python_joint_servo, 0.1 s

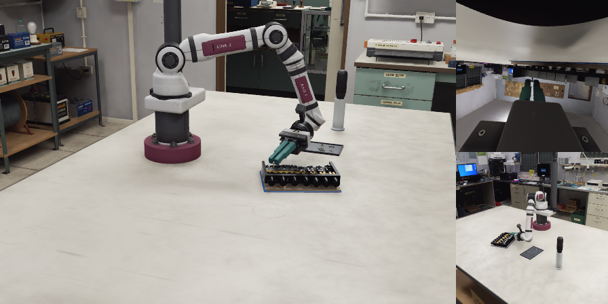R joints -25 72 86 -85 110 -51, 331 -51 46, -23 -94 -24, 97 -24 2, 6. Camera 661 -1350 532, -32 89 -33, 94 34 1
arm.servo_j([-0.429, 1.257, 1.508, -1.479, 1.912, -0.893])
arm.gripper.move(0.006)

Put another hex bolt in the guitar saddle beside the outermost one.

arm.servo_j([-0.429, 1.272, 1.497, -1.478, 1.909, -0.888])
arm.gripper.move(0.000)
